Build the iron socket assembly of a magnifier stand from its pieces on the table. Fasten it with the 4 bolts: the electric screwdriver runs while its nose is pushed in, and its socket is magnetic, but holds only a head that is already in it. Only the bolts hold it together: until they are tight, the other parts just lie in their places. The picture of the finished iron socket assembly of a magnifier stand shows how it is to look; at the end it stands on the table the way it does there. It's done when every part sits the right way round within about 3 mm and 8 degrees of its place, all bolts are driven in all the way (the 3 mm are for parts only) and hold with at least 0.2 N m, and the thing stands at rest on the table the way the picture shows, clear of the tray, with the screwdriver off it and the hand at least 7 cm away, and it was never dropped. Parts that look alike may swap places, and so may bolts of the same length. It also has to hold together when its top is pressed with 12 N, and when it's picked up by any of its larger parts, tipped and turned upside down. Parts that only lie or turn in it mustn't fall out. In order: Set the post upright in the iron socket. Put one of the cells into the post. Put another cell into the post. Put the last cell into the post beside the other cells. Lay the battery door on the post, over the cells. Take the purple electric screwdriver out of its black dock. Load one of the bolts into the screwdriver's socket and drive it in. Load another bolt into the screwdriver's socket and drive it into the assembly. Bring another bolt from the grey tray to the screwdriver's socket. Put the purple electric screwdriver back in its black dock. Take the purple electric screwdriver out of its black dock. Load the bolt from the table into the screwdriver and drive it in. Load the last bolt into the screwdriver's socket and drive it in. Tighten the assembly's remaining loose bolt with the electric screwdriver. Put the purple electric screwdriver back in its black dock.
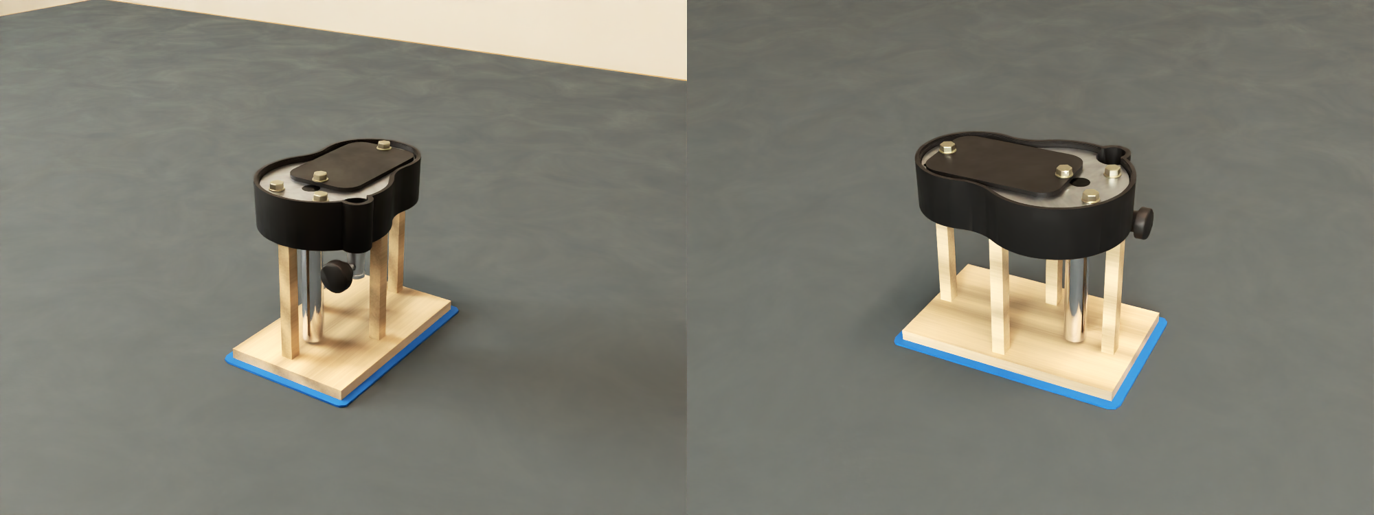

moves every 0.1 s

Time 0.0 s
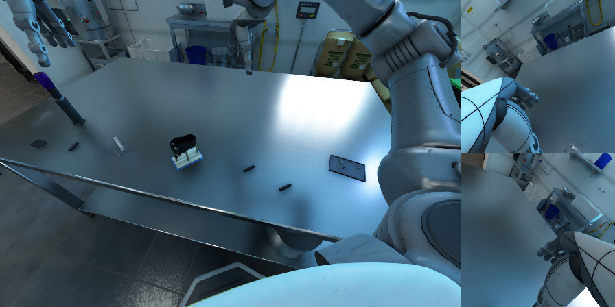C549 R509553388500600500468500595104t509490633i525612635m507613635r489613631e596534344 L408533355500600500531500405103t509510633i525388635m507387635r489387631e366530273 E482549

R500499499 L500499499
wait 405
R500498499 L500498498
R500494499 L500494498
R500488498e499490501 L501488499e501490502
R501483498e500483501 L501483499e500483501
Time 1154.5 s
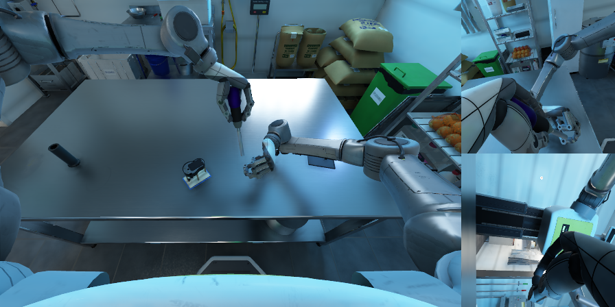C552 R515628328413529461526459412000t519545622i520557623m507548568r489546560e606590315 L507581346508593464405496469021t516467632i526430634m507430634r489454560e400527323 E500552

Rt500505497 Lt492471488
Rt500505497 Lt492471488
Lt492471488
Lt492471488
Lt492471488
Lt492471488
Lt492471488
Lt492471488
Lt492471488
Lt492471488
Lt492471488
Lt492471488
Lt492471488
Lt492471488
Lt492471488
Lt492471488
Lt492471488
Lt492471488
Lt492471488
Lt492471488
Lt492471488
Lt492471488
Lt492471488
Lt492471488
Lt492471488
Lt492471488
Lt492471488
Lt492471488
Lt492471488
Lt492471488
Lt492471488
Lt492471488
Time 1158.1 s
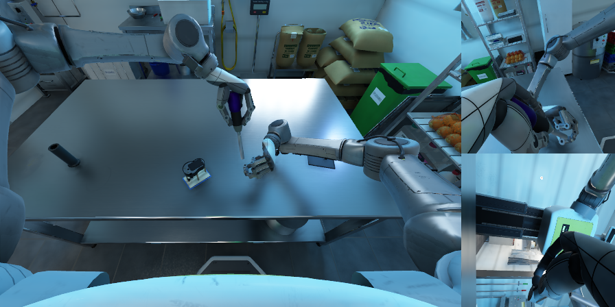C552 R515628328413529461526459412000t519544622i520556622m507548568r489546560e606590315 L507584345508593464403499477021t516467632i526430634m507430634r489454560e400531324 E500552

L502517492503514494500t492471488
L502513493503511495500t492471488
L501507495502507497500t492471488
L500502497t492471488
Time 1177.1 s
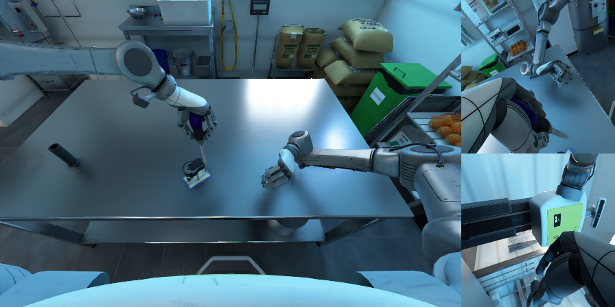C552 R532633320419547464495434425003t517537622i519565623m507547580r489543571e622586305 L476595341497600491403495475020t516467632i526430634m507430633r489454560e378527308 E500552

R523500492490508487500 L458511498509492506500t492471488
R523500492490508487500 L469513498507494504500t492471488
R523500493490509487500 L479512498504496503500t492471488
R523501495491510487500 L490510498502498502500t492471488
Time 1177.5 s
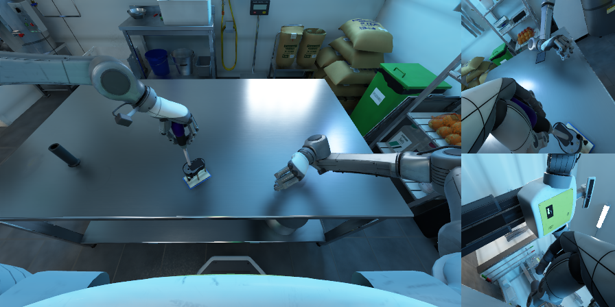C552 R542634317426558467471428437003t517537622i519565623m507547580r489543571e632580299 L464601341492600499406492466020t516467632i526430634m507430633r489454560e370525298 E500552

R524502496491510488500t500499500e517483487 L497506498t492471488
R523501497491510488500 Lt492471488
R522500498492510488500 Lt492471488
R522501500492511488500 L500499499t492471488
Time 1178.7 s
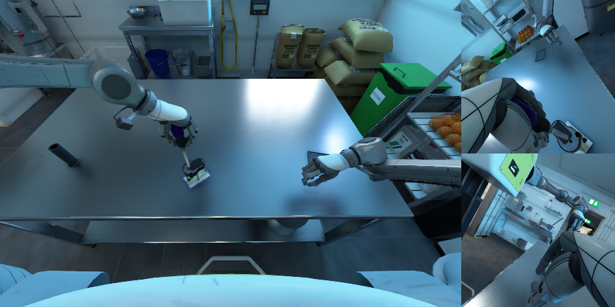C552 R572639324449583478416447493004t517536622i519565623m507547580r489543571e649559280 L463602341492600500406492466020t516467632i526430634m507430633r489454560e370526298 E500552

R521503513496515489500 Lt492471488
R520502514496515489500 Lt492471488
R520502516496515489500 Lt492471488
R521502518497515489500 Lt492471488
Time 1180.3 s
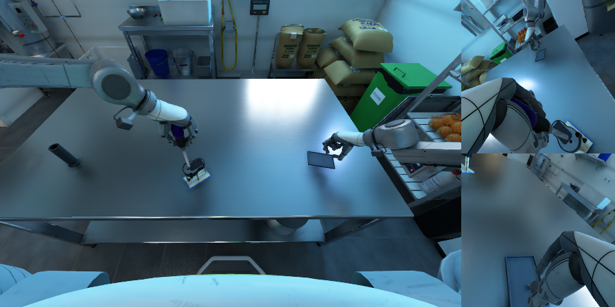C552 R612648364491600497436496577004t517536622i519565623m507547580r489543571e650548279 L463602341492600500406492466020t516467632i526430634m507430633r489454560e370526297 E500552

R509503514501509495500 Lt492471488
R504501507 Lt492471488
Lt492471488
Lt492471488
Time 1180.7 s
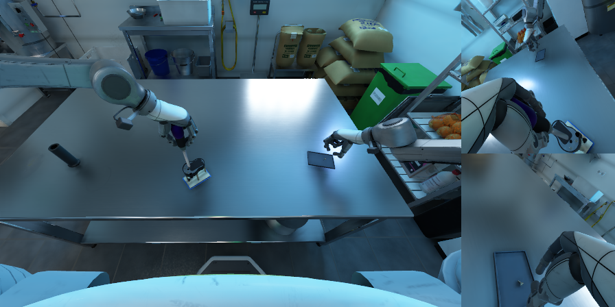C552 R614649367494600498440498580004t517536622i519565623m507547580r489543571e649547281 L463602341492600500406492466020t516467632i526430634m507430633r489454560e370526297 E500552

Lt492471488
Lt492471488
Lt492471488
Lt492471488
Lt492471488
Lt492471488
Lt492471488
Lt492471488
Lt492471488
Lt492471488
Lt492471488
Lt492471488
Lt492471488
Lt492471488
Lt492471488
Lt492471488
Lt492471488m499512494
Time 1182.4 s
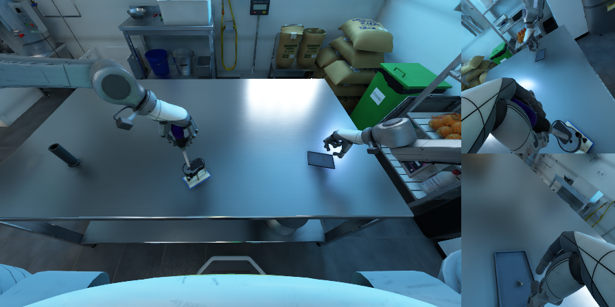C552 R613649367494600498440498580004t517536622i519565623m507547580r489543571e649547281 L463602341492600500406492466020t516467632i526430634m507430633r489454560e370526297 E500552

Lt492471488
Lt492471488
Lt492471488
Lt492471488
Lt492471488
Lt492471488
Lt492471488
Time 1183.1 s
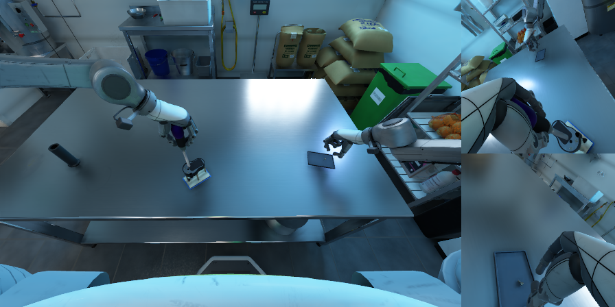C552 R613649367494600498440498580004t517536622i519565623m507547580r489543571e649547281 L463602341492600500406492466020t516467632i526430634m507431633r489454560e370526297 E500552

Lt492471488
Lt492471488
Lt492471488
Lt492471488
Lt492471488
Lt492471488
Lt491471488
Lt491471488
Lt491471488
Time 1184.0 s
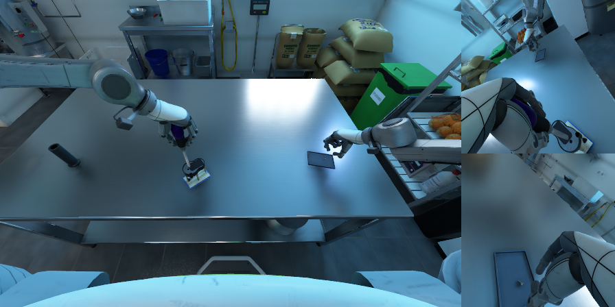C552 R613649367494600498440498580004t517536622i519565623m507547580r489543571e649547281 L463602341492600500406492466020t516467632i526430634m507431633r489454560e370526297 E500552

Lt491471488
Lt491471488
Lt491471488
Lt491471488
Lt491471488
Lt491471488
Lt491471488i497517494
Lt491471488
Lt491471488
Lt491471488
Lt491471488
Lt491471488
Lt491471488
Lt491471488
Lt491471488
Lt491471488
Lt491471488
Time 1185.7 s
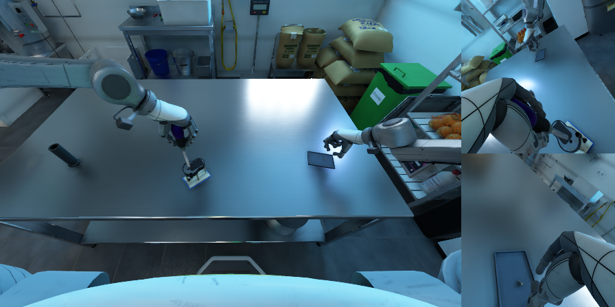C552 R613649367494600498440498580004t517536622i519565623m507547580r489543571e649547281 L463602341492600500406492466020t516467632i526430634m507431633r489454560e370526297 E500552

Lt491471488
Lt491471488
Lt491471488
Lt491471488
Lt491471488
Lt491471488
Lt491471488
Lt491471488m500511495
Lt491471488
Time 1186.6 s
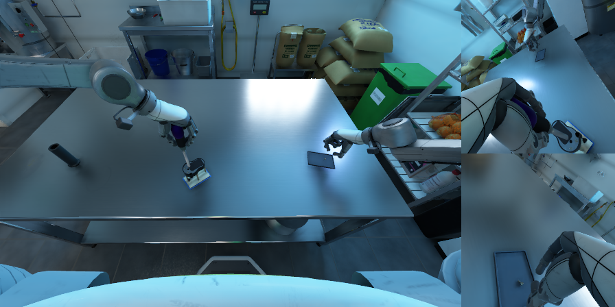C552 R613649367494600498440498580004t517536622i519565623m507547580r489543571e649547281 L463602341492600500406492466020t516467632i526430634m507431633r489454560e370526297 E500552

Lt491471488
Lt491471488
Lt491471488
Lt491471488
Lt491471488
Lt491471488
Lt491471488
Lt491471488
Lt491471488
Lt491471488
Lt491471488
Lt491471488
Lt491471488
Lt491471488
Lt491471488
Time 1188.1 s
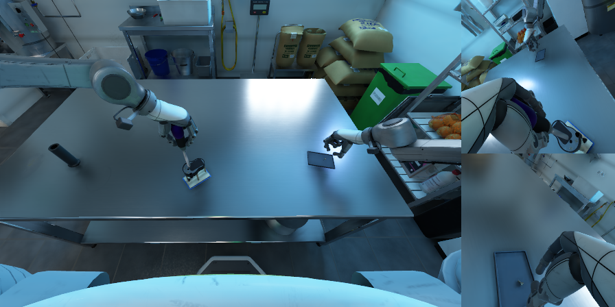C552 R613649367494600498440498580004t517536622i519565623m507547580r489543571e649547281 L463602341492600500406492466020t516467632i526430634m507430633r489454560e370526297 E500552

Lt491471488
Lt491471488
Lt491471488
Lt491471488
Lt491471488
Lt491471487
Lt491471487
Lt491471487
Lt492471488
Lt492471488
Lt492471488
Lt492470487
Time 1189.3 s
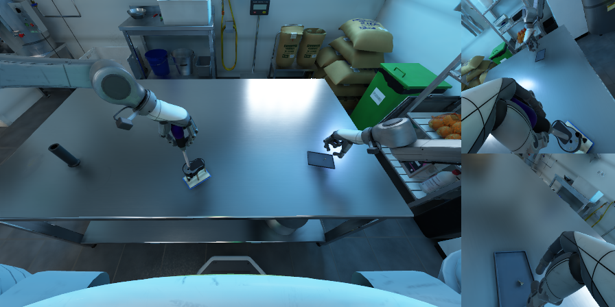C552 R613649367494600498440498580004t517536622i519565623m507547580r489543571e649547281 L463602341492600500406492466020t516467632i526430634m508431633r489454560e370526297 E500552

Lt492470487
Lt492471488
Lt492471488
Lt492471488
Lt492470487
Lt492470487
Lt492471488
Lt492471488
Lt492471488
Lt492470487
Lt492470487
Lt492471488
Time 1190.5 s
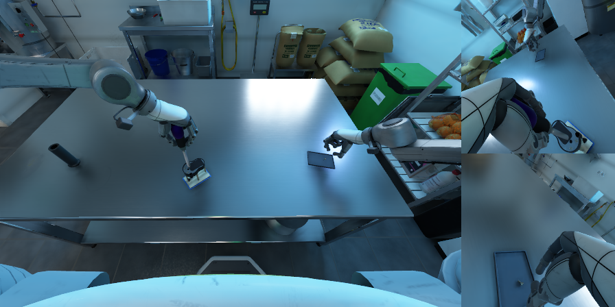C552 R613649367494600498440498580004t517536622i519565623m507547580r489543571e649547281 L463602341492600500406492466020t516467632i526430634m508431633r489454560e370526297 E500552

Lt492471488
Lt492471488
Lt492470488
Lt492470488
Lt492471487
Lt492470487
Lt492470487
Lt492470488
Lt492471488
Lt492470487i496517493
Lt492470487
Lt492470488
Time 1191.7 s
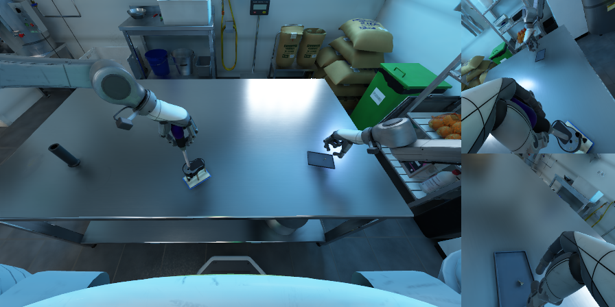C552 R613649367494600498440498580004t517536622i519565623m507547580r489543571e649547281 L463602341492600500406492466021t516467632i525430634m507431633r489454560e370526297 E500552

Lt492470488
Lt492470488i498517494
Lt492470488
Lt492470487
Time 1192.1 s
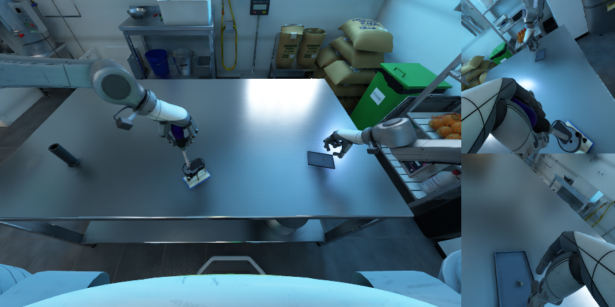C552 R613649367494600498440498580004t517536622i519565623m507547580r489543571e649547281 L463602341492600500406492466021t516468632i526430634m508431633r489454560e370526297 E500552

Lt492470487
Lt492470487
Lt492470487
Lt492470488
Lt492470488
Lt492470487
Lt492470487
Lt491470487
Lt491470488
Lt491470488
Lt491470487
Lt491470487
Lt491470487
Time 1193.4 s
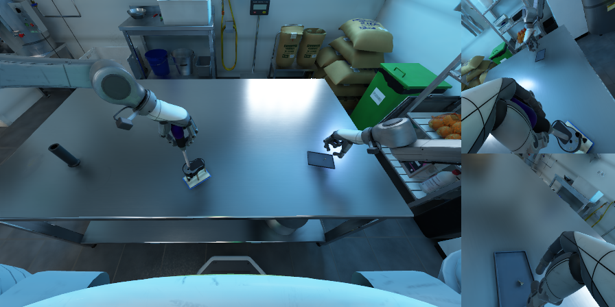C552 R613649367494600498440498580004t517536622i519565623m507547580r489543571e649547281 L463602341492600500406492466021t516467632i526430634m508431633r489454560e370526297 E500552

Lt491470488
Lt491470488
Lt491470487
Lt491470487
Lt491470487
Lt491470488
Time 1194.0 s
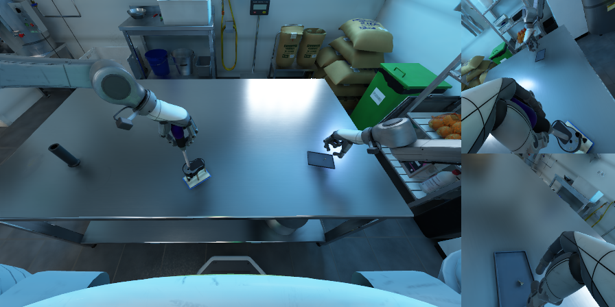C552 R613649367494600498440498580004t517536622i519565623m507547580r489543571e649547281 L463602341492600500406492466021t516467632i526430634m508431633r489454560e370526297 E500552

Lt491470488
Lt491470487
Lt491470487
Lt491470487
Lt491470488
Lt491470488
Lt491470487
Lt491470487
Lt491470487
Lt491470488
Lt491470488
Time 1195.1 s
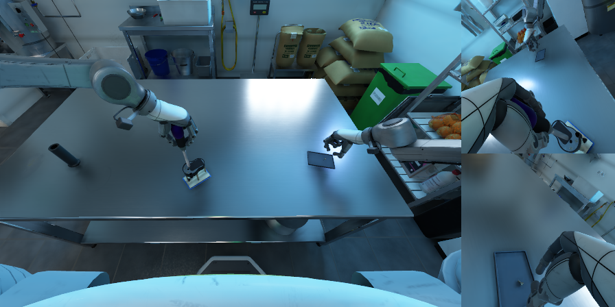C552 R613649367494600498440498580004t517536622i519565623m507547580r489543571e649547281 L463602341492600500406492466021t516467632i526430634m508431633r489454560e370526297 E500552

Lt491470487
Lt491470487
Lt491470487
Lt491470488
Lt491470488
Lt491470487
Lt491470487
Lt491470487
Lt491470488
Lt491470488
Lt491470487
Lt491470487
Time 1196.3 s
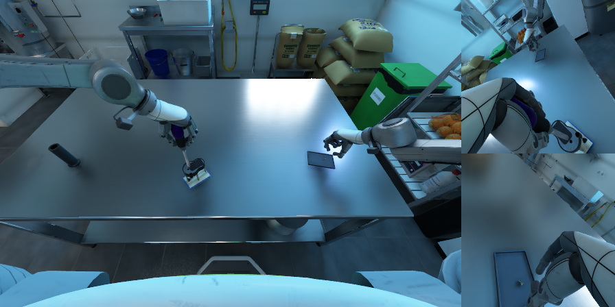C552 R613649367494600498440498580004t517536622i519565623m507547580r489543571e649547281 L463602341492600500406492466021t516467632i526430634m508431633r489454560e370526297 E500552

Lt491470487
Lt491470488
Lt491470488
Lt491470487
Lt491470487
Lt491470487
Lt491470488
Lt491470488
Lt491470487
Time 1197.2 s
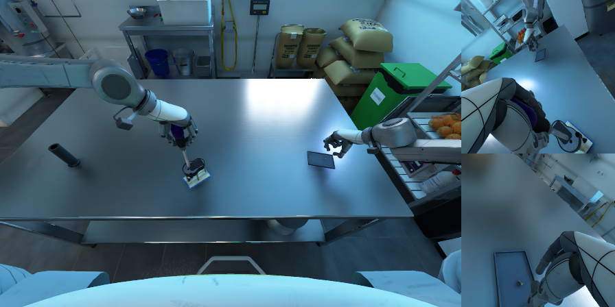C552 R613649367494600498440498580004t517536622i519565623m507547580r489543571e649547281 L463602341492600500406492466021t516468632i526430634m508431633r489454560e370526297 E500552

Lt491470487
Lt491470487
Lt491470488
Lt491470488
Lt491470488
Lt491470487
Lt491470487
Lt491470487
Lt491470487
L499499499t491470487
L499500500t491470488
L499501501t491470488
L499502501t491470487
L499503500t491470487
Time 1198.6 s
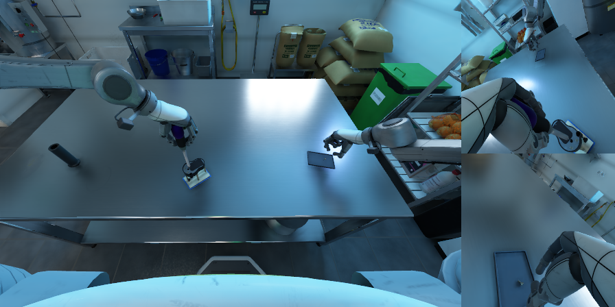C552 R613649367494600498440498580004t517536622i519565623m507547580r489543571e649547281 L463603342492600500406492466021t516468632i526430634m508431633r489454560e370526298 E500552

L499503498t491470487
L499502498t491470487
L499501498t491470487
Lt491470487
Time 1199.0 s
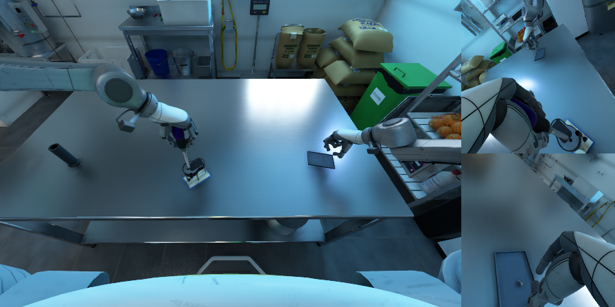C552 R613649367494600498440498580004t517536622i519565623m507547580r489543571e649547281 L463605342492600500406492466021t516467632i526430634m508431633r489454560e370527298 E500552

Lt491470487
L499499498t491470487
L499500498t491470487
L499501499t491470487
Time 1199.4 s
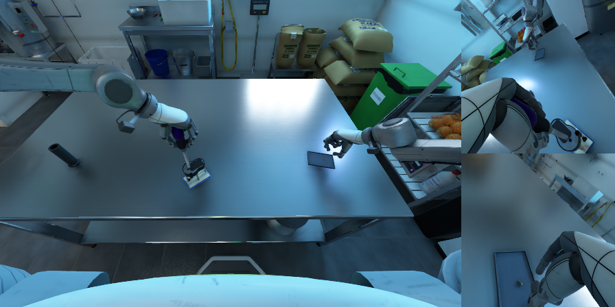C552 R613649367494600498440498580004t517536622i519565623m507547580r489543571e649547281 L463605342492600500406492466021t516467632i526430634m508431633r489454560e370527298 E500552

Lt491470487
Lt491470487
Lt491470487
Lt491470487
Lt491470487i497516494
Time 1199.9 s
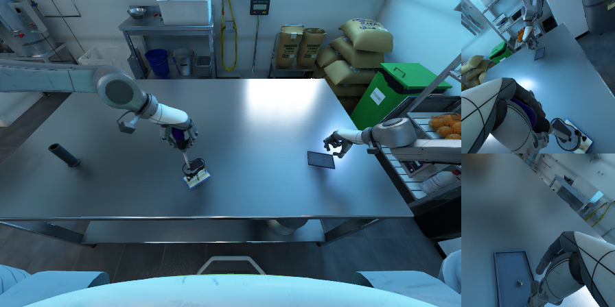C552 R613649367494600498440498580004t517536622i519565623m507547580r489543571e649547281 L463606342492600500406492466021t516467632i526430634m508431633r489454560e370527298 E500552

Lt491470487
L500500499t491470487
Lt491470487
L500500498t491470487
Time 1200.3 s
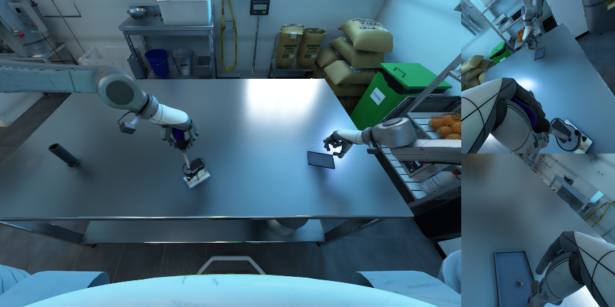C552 R613649367494600498440498580004t517536622i519565623m507547580r489543571e649547281 L463606342492600500406492466021t516468632i525430634m508431633r489454560e370528298 E500552

L499500498t491470487
Lt491470487
Lt491470487
Lt491470487
Lt491470487
Lt491470487
Lt491470487
Lt491470487
Lt491470487
Lt491470487
Lt491470487
Lt491470487
Lt491470487
Lt491470487
Lt491470487
Lt491470487
Lt491470487
Lt491470487
Lt491470487
Lt491470487
Lt491470487
Lt491470487
Lt491470487
Lt491470487
Lt491470487
Lt491470487
Lt491470487
Lt491470487
Lt491470487
Lt491470487
Lt491470487
Lt491470487
Lt491470487
Lt491470487
Lt491470487
Lt491470487
Lt491470487i498516494
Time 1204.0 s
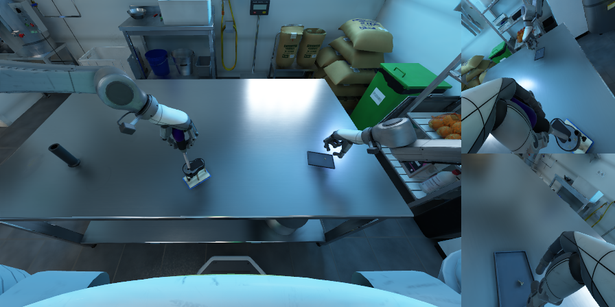C552 R613649367494600498440498580004t517536622i519565623m507547580r489543571e649547282 L463606342492600500406492466021t516467632i525430634m508430633r489454560e370528298 E500552

Lt491470487
Lt491470487
Lt491470487
Lt491470487
Lt491470487
Lt491470487
Lt491470487
Lt491470487
Lt491470487
Lt491470487
Lt491470487
Lt491470487
Lt491470487
Lt491470487
Lt491470487
Lt491470487
Lt491470487
Lt491470487
Lt491470487
Lt491470487
Lt491470487
Lt491470487
Lt491470487
Lt491470487
Lt491470487
Lt491470487
Lt491470487
Lt491470487
Lt491470487
Lt491470487
Lt491470487
Lt491470487
Lt491470487
Lt491470487
Lt491470487
Lt491470487
L500500498t491470487
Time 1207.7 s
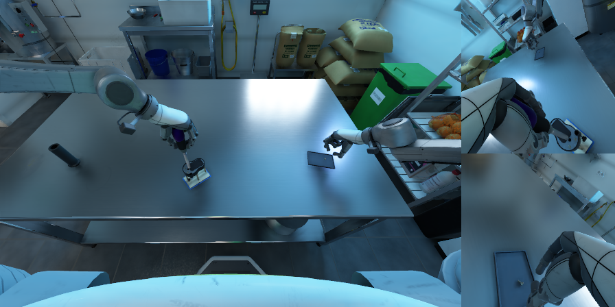C552 R613649367494600498440498580004t517536622i519565623m507547580r489543571e649547282 L463606342492600500406492466021t516467632i526430634m508431633r489454560e370528298 E500552

L500499497t491470487
L500499497t491470487
L500499497t491470487
Lt491470487
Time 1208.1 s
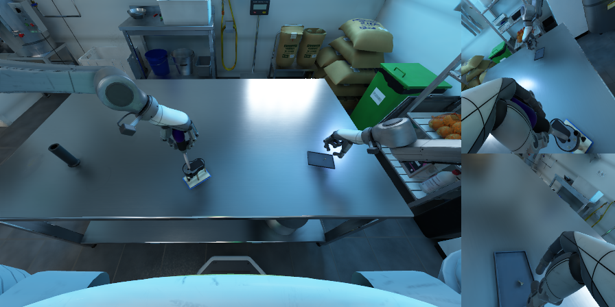C552 R613649367494600498440498580004t517536622i519565623m507547580r489543571e649547281 L463606341492600500406492466021t516468632i526430634m508431633r489454560e370527298 E500552

Lt491470487
L500499498499500500500t491470487
Lt491470487
L499499499t491470487
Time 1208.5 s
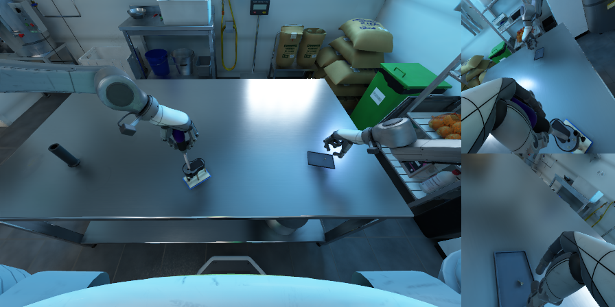C552 R613649367494600498440498580004t517536622i519565623m507547580r489543571e649547281 L463606341491600500406492466021t516467632i526430634m508430633r489454560e370527298 E500552

L499499500t491470487
Lt491470487
Lt491470487
L499499499t491470487
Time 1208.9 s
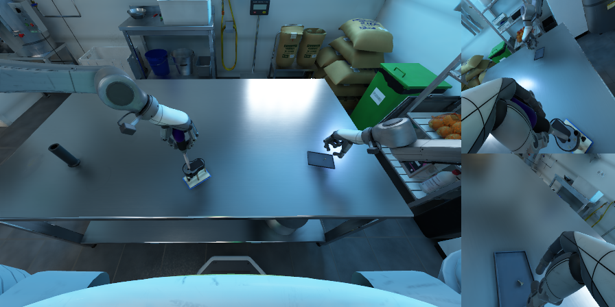C552 R613649367494600498440498580004t517536622i519565623m507547580r489543571e649547281 L463606341491600500406492466021t516467632i526430634m508430633r489454560e370527298 E500552

Lt491470487
Lt491470487
Lt491470487
Lt491470487
Lt491470487
Lt491470487
Lt491470487
Lt491470487
Lt491470487
Lt491470487
Lt491470487
Lt491470487
Lt491470487
Lt491470487
Lt491470487
Lt491470487
Lt491470487
Lt491470487
Lt491470487
Lt491470487
Lt491470487
Lt491470487
Lt491470487
Lt491470487
Lt491470487
Lt491470487
Lt491470487
Lt491470487
Lt491470487
Lt491470487
Lt491470487
Lt491470487
Lt491470487
Lt491470487
Lt491470487
Lt491470487
Lt491470487
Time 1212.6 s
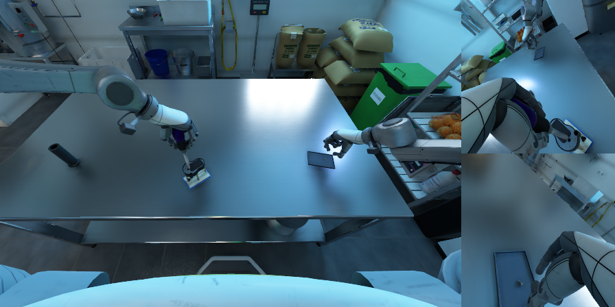C552 R613649367494600498440498580004t517536622i519565623m507547580r489543571e649547281 L463606341491600500406492466021t516467632i526430634m508430633r489454560e370527298 E500552

Lt491470487
Lt491470487
Lt491470487
Lt491470487i497515495
Lt491470487
Lt491470487
Lt491470487
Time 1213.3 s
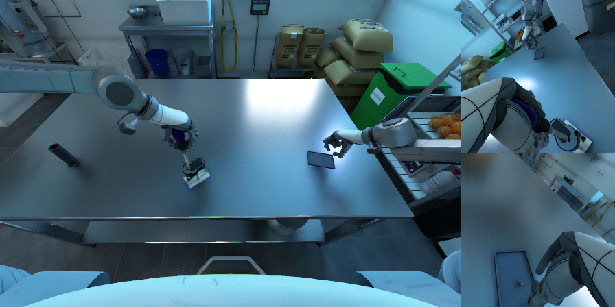C552 R613649367494600498440498580004t517536622i519565623m507547580r489543571e649547281 L463606341491600500406492466021t516467632i525430634m508430633r489454560e370527298 E500552

Lt491470487
Lt491470487
Lt491470487
Lt491470487
Lt491470487
Lt491470487
Lt491470487
Lt491470487
Lt491470487
Lt491470487
Lt491470487
Lt491470487
Lt491470487
Lt491470487
Lt491470487
Lt491470487
Lt491470487
Lt491470487
Lt491470487
Lt491470487
Lt491470487
Lt491470487
Lt491470487
Lt491470487
Lt491470487
Lt491470487
L499499499t491470487
Lt491470487
L499500500t491470487
L498499500t491470487
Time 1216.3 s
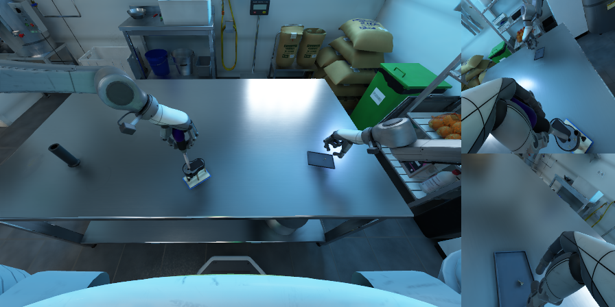C552 R613649367494600498440498580004t517536622i519565623m507547580r489543571e649547281 L463606341492600500406492466021t516467632i525430634m508430633r489454560e370528298 E500552

Lt491470487
L499499499t491470487i498515494
L500499499t491470487
L501499497t491470487
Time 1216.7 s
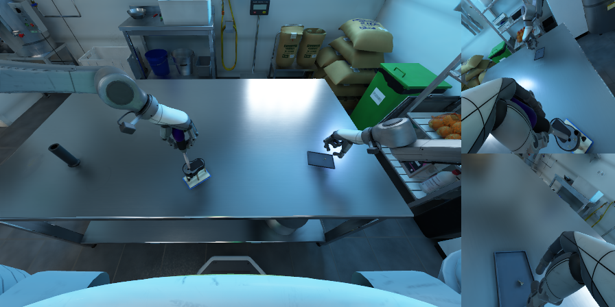C552 R613649367494600498440498580004t517536622i519565623m507547580r489543571e649547281 L463606342492600499406492466021t516467632i526430633m508430633r489454560e370528298 E500552

L501499496t491470487i498515495
L501499496t491470487
Lt491470487
Lt491470487
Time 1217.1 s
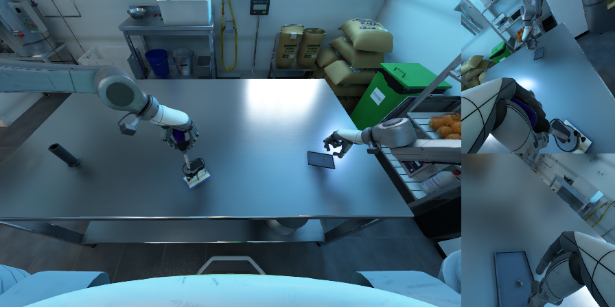C552 R613649367494600498440498580004t517536622i519565623m507547580r489543571e649547281 L464606341491600500406492466021t516467632i526430634m508430633r489454560e370527298 E500552

L500499499t491470487
L499499500t491470487
L498499501t491470487
Lt491470487
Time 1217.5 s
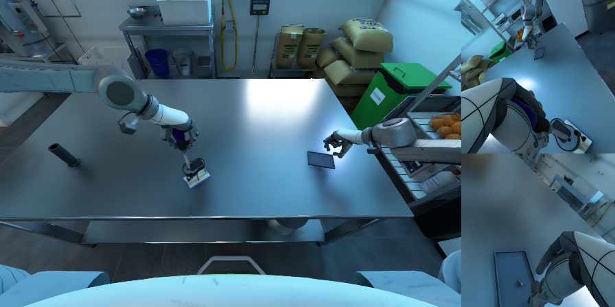C552 R613649367494600498440498580004t517536622i519565623m507547580r489543571e649547281 L463606341491600500406492466021t516467632i526430634m508430633r489454560e370527298 E500552

Lt491470487
Lt491470487
Lt491470487
Lt491470487
Lt491470487
Lt491470487
Lt491470487
Lt491470487
Lt491470487
Lt491470487
Lt491470487
Lt491470487
Lt491470487
Lt491470487
Lt491470487
Lt491470487
Lt491470487
Lt491470487
Lt491470487
Lt491470487
Lt491470487
Lt491470487
Lt491470487
Lt491470487
Lt491470487
Lt491470487
Lt491470487
Lt491470487
Lt491470487
Lt491470487
Lt491470487
Lt491470487
Lt491470487
Lt491470487
Lt491470487
Lt491470487
Lt491470487
Lt491470487
Lt491470487
Lt491470487
Lt491470487
Lt491470487
Lt491470487
Lt491470487
Lt491470487
Lt491470487
Lt491470487
Lt491470487
Lt491470487
Lt491470487
Lt491470487
Lt491470487
Lt491470487
Lt491470487
Lt491470487
Lt491470487
Lt491470487
Lt491470487
Lt491470487
Lt491470487
Lt491470487
Lt491470487
Lt491470487
Lt491470487
Lt491470487
Lt491470487
Lt491470487
Lt491470487
Lt491470487
Lt491470487
L500499498t491470487
L500499497t491470487
L501499497t491470487
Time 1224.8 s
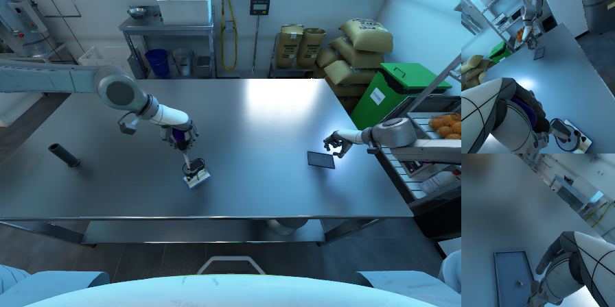C552 R613649367494600498440498580004t517536622i519565623m507547580r489543571e649547281 L463606341491600500406492466021t516467632i526430634m508430633r489454560e370527298 E500552

L501499497t491470487
Lt491469487
L499499498t491469487
L498500500t491469487
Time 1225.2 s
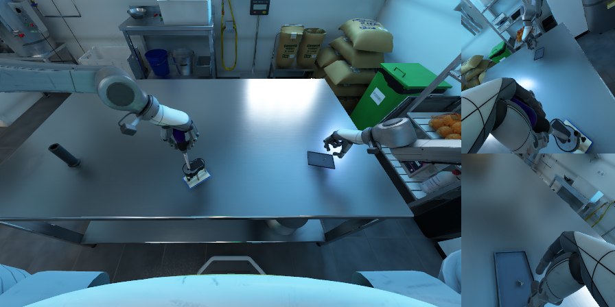C552 R613649367494600498440498580004t517536622i519565623m507547580r489543571e649547281 L464606341491600500406492466021t516467632i526430634m508430633r489454560e370527298 E500552

L497500501t491470487
L497500501t491470487
L497500501t491470487
L499500500t491470487
